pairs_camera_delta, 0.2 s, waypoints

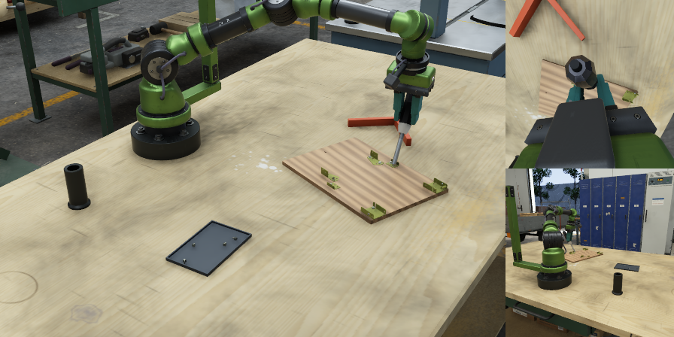R 348 -120 1509, 5 79 61, 88 25 -40, 28. Camera 1503, -2 -88 -48

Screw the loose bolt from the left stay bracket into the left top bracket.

position x=-2 y=-2 z=-4 rotation rx=+2.3 ry=+0.5 rz=-1.3 grip=-28
